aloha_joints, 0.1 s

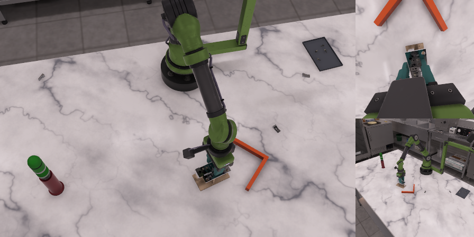R joints 21 30 28 106 -33 56 -103, 410 9 69, 0 0 -100, 97 25 0, 33. Camera 816 -187 1096, -49 10 -86, 20 98 0
[0.372, 0.518, 0.494, 1.857, -0.583, 0.983, -1.802, 0.35]

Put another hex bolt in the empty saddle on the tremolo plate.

[0.374, 0.510, 0.497, 1.854, -0.581, 0.996, -1.810, 0.35]
